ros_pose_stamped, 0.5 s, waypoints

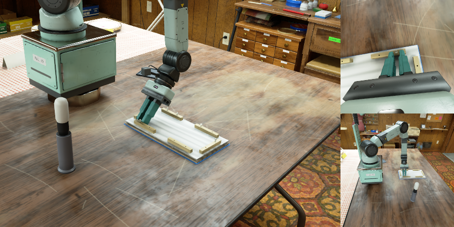R 349 12 33, -3 -66 -75, -100 4 0, 14. Camera 1155 -823 655, -57 68 -46, 75 66 5
pose: {position: {x: 0.3489, y: 0.0123, z: 0.0333}, orientation: {x: 0.648, y: -0.675, z: 0.244, w: 0.253}}
gripper: {position: 0.0140}

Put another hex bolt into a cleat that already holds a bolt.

pose: {position: {x: 0.3450, y: 0.0234, z: 0.0836}, orientation: {x: 0.652, y: -0.672, z: 0.246, w: 0.250}}
